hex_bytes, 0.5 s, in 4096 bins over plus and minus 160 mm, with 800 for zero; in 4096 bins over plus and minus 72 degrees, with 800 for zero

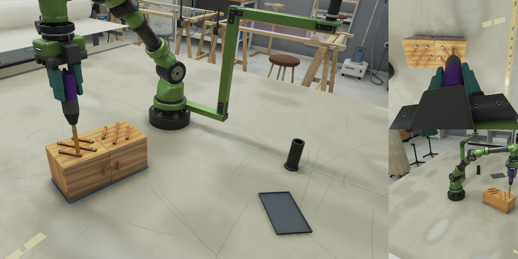R -274 289 632, 2 100 -2, -57 0 -82, 37. Camera 1348, 3 51 86, 100 -6 0

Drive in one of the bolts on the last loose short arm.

81F8088007F87FFA39B6E
